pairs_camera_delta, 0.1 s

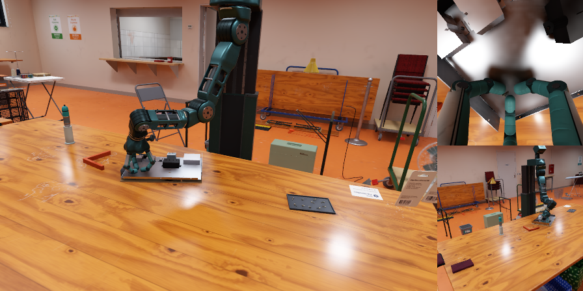R -323 106 1093, -4 94 34, 53 31 -79, 15, tips 0 -16 136, 14 8 136, -13 8 136. Base. Camera 494, 5 -94 -34

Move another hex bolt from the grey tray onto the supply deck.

position x=+0 y=-2 z=-1 grip=+1 thumb thumb_x=+0 thumb_y=+0 thumb_z=+0 index index_x=+0 index_y=+0 index_z=+0 middle middle_x=+0 middle_y=+0 middle_z=+0 | base forward=+0 left=+0 turn_left=+0.0
